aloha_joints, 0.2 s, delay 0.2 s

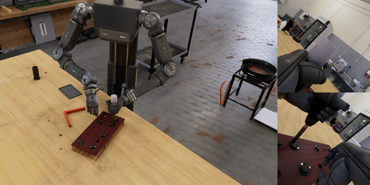R joints 31 23 -66 93 3 -44 46, 506 18 846, 22 13 -97, 84 49 26, 3, tips 14 28 91, 16 50 92, 6 37 62, -8 33 55, -18 33 50. L joints 12 32 -50 90 -106 -29 -137, 530 76 950, 50 -86 4, -85 -50 -14, 0, tips 30 -54 86, 17 -31 58, 5 -29 58, -7 -26 55, -18 -25 53. Torso joints 817. Base. Camera 1541 431 1787, -81 -14 -57, -22 97 8
[0.217, 0.559, -0.873, 1.578, -1.843, -0.504, -2.388, 0.00, 0.030, -0.054, 0.086, 0.017, -0.031, 0.058, 0.005, -0.029, 0.058, -0.007, -0.026, 0.055, -0.018, -0.025, 0.053, 0.541, 0.398, -1.161, 1.625, 0.050, -0.774, 0.795, 0.03, 0.014, 0.028, 0.091, 0.016, 0.050, 0.092, 0.006, 0.037, 0.062, -0.008, 0.033, 0.055, -0.018, 0.033, 0.050, 0.817, 0.000, 0.000, 0.000]

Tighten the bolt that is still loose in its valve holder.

[0.179, 0.534, -0.824, 1.605, -1.792, -0.505, -2.469, 0.00, 0.029, -0.055, 0.085, 0.019, -0.039, 0.046, 0.005, -0.037, 0.048, -0.008, -0.035, 0.043, -0.017, -0.033, 0.038, 0.540, 0.399, -1.160, 1.629, 0.049, -0.775, 0.795, 0.03, 0.014, 0.028, 0.090, 0.016, 0.050, 0.091, 0.006, 0.037, 0.062, -0.008, 0.034, 0.055, -0.018, 0.033, 0.050, 0.817, 0.000, 0.000, 0.000]
